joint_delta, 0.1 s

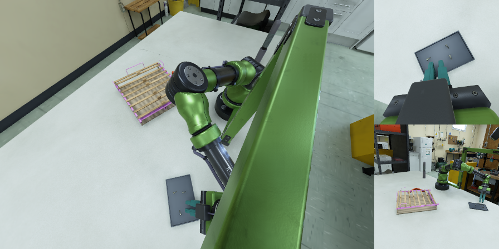R joints -62 67 70 100 121 -113 -9, -20 475 46, 53 25 -81, 41 -91 -1, 11. Camera 12 444 528, 23 -41 -88, -87 -49 0

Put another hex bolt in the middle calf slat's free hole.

R505520510501490489514500
